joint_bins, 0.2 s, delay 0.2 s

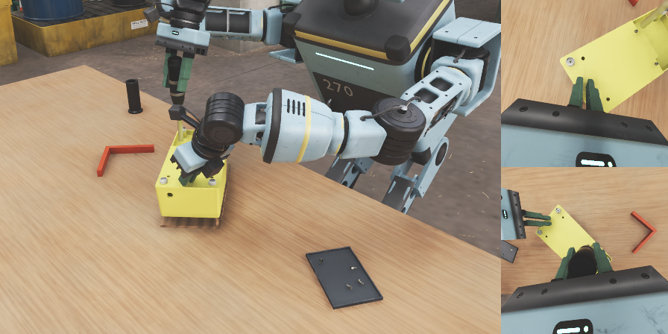R joints 129 36 -66 100 -97 104 -128, 564 -169 271, 34 6 -94, 17 -99 0, 32. L joints 116 10 -74 56 -79 74 -47, 648 -33 127, 0 -57 -82, -100 0 0, 8. Torso joints 316. Base. Camera 1160 668 656, -61 -61 -51, -71 70 0

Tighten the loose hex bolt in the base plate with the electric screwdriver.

136 123 126 137 137 128 135 0 131 128 128 129 129 129 129 21 124 128 128 128
